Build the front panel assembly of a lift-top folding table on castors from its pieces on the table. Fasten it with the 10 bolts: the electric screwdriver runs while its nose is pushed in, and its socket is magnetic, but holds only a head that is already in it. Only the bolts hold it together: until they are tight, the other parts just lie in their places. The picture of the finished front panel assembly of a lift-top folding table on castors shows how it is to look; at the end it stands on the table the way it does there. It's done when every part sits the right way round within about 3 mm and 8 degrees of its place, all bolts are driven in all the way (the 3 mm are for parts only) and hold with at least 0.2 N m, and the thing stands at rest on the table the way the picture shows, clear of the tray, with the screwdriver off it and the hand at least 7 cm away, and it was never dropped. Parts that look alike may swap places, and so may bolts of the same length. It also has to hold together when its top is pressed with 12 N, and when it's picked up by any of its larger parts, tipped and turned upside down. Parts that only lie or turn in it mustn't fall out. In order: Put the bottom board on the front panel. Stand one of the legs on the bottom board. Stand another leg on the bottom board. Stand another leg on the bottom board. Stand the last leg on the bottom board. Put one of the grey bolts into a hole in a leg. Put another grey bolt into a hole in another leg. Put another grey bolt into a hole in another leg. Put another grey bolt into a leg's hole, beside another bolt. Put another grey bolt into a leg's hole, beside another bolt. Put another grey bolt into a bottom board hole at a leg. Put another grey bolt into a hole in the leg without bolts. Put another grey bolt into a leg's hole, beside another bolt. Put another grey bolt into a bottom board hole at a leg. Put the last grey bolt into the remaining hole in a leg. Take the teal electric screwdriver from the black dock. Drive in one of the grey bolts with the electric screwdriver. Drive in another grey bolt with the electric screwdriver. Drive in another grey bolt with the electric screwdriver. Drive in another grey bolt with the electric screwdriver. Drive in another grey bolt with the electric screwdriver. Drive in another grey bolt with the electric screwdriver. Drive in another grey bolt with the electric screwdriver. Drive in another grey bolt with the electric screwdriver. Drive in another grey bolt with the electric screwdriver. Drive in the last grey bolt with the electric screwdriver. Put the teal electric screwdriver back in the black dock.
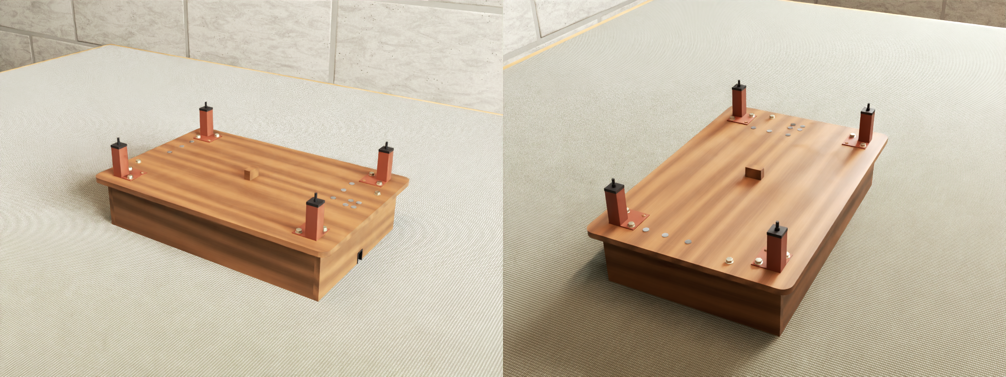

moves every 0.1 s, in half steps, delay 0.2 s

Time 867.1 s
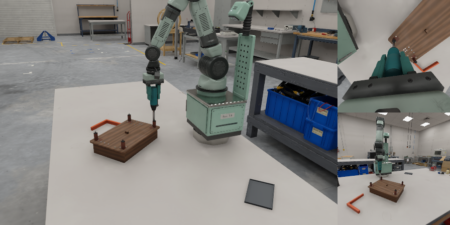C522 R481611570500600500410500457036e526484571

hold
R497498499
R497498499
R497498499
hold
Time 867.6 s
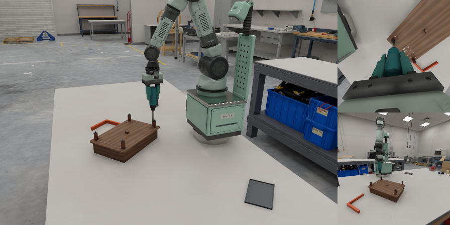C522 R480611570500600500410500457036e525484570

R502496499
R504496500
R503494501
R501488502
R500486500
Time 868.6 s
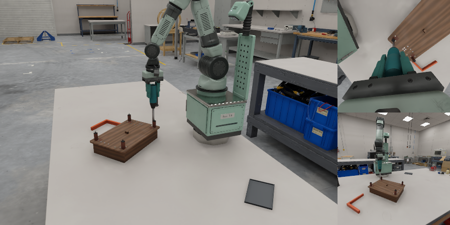C522 R481607570500600500410500457036e529482571

R497488497
R497488497
R495488498
R495488498
R495486498
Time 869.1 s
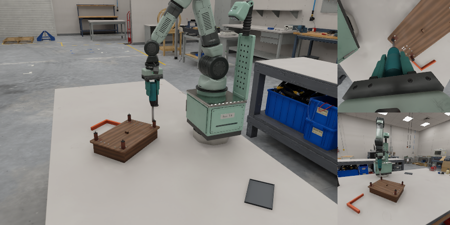C522 R480604569500600500410500457036e531482572

R496488500
R496488500
R496488500
R496490500
R497494499
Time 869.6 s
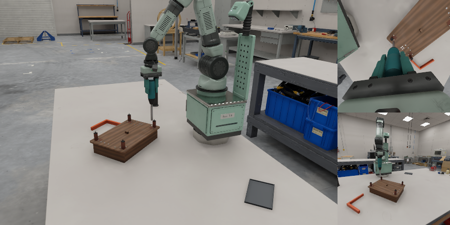C522 R479601569500600500410500457036e532481572

hold
hold
hold
Re501500493
hold
hold
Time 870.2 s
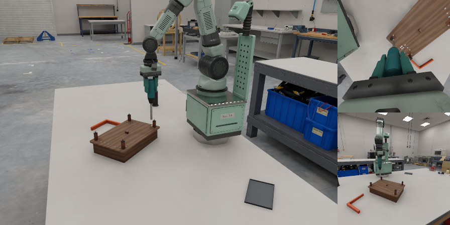C522 R478601569500600500410500457036e533481572

hold
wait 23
R498502490505500498500
R495506474515500495500
R495510465522500495500
R495510463524500496500
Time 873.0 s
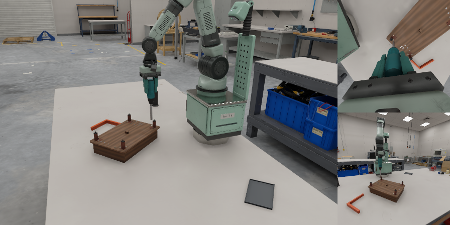C522 R478602567502600506410504457036e531482569

R493510464524500496500
R493508464522500495500
R493508464522500495500
R493512464523498497500
R493510464523498497500
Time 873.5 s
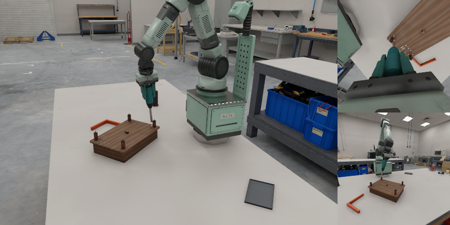C522 R476605558506597525410516460036e525486558

R492508462522500495500
R494504472516500497500
R500502489
hold
hold
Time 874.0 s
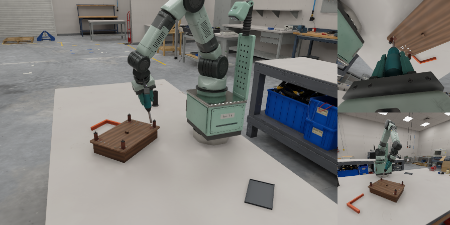C522 R475607549509590543411526463036e520493543

hold
hold
hold
hold
R500498500502500499500
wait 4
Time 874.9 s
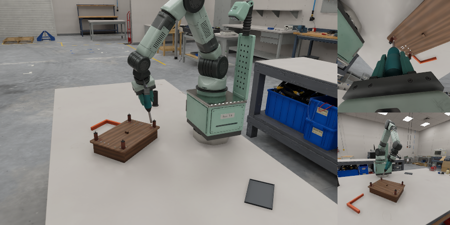C522 R475607549509590543411527463036e520493543

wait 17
R500500500
R499504503
R500508504
R500508504
R500508504
R500508504
R502508504
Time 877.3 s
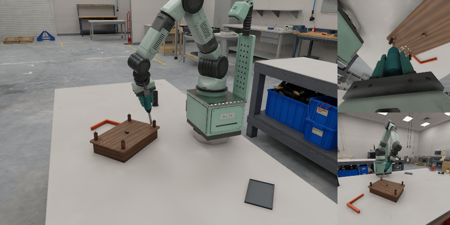C522 R475610550509590543411527463036e519494542

R502508505
R502508505
R500506504
R499504503
R501502502
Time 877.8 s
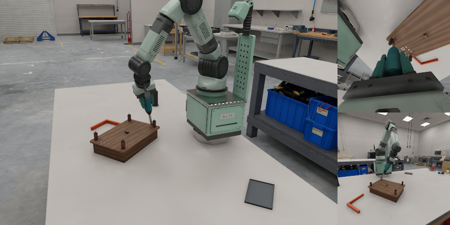C522 R475612552509590543411527463036e518495541

R501502502
hold
R501502502
hold
hold
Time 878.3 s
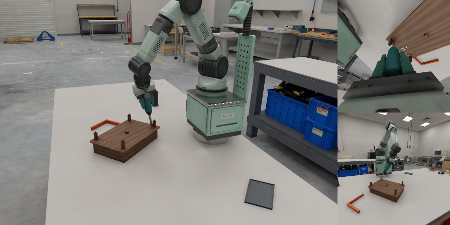C522 R475613552509590543411527463036e517496541

R501504502
hold
R501502502
hold
R501504502
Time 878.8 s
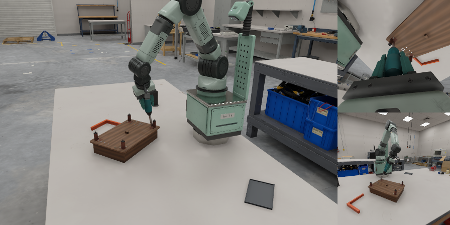C522 R475613552509590543411527463036e517496541

R499504503
R500504504
hold
hold
R501504502
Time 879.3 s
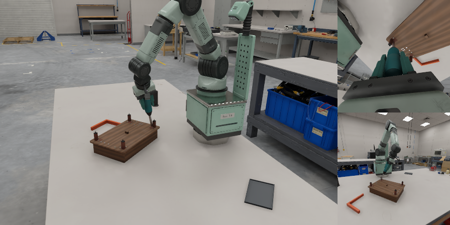C522 R475614552509590543411527463036e517496541

hold
hold
R500498500
hold
hold
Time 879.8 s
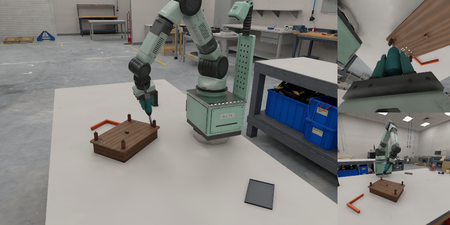C522 R475613552509590543411527463036e517496541

hold
hold
hold
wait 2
R500502500
R499500498
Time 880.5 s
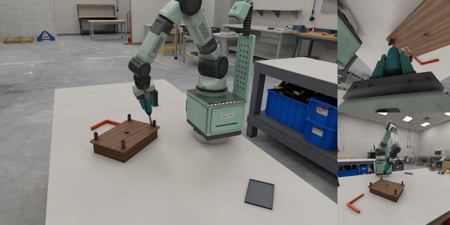C522 R475613552510590543411527463036e517496541

R499498498
R499496498
hold
R499492503496500502500
R501488513486500504500
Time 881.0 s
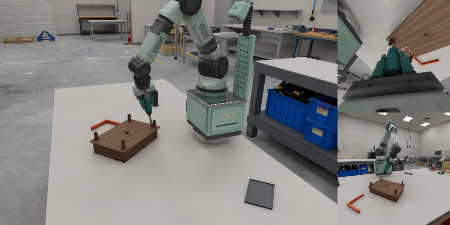C522 R475613552509590543411527463036e517496541

R504484524478500505500
R506486528476500506500
R507488530476500506500
R507488530478498505500
R505490531476500504500
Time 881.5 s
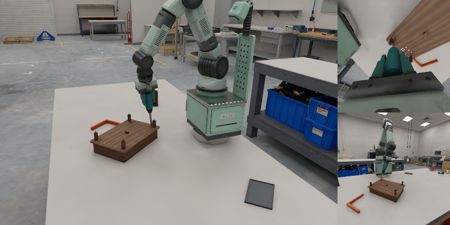C522 R477610558506596527410516459036e521489553

R506492533476500504500
R507492532476500506500
R507494532476500506500
R505496526482500504500
R501498513490500502500
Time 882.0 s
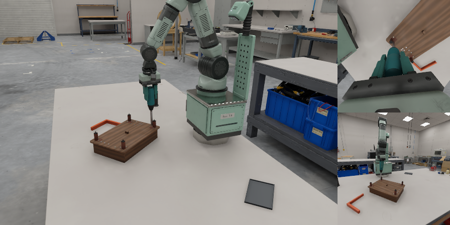C522 R478609567501600504410503457036e526484568

hold
hold
hold
hold
hold
R500498500
